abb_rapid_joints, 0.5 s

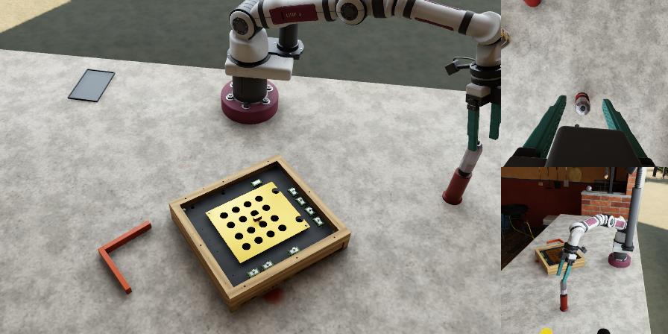R joints -66 61 29 -35 86 3, 285 561 212, 26 22 -94, 65 -76 0, 57. Camera 1135 169 966, -67 -10 -73, -15 99 0
MoveAbsJ [-66.5,60.7,29.3,-34.5,86.0,2.7], vmax, fine, tool0;
g_MoveTo 57.3;

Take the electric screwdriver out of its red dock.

MoveAbsJ [-66.4,59.8,33.0,-33.1,82.3,4.0], vmax, fine, tool0;
g_MoveTo 51.3;
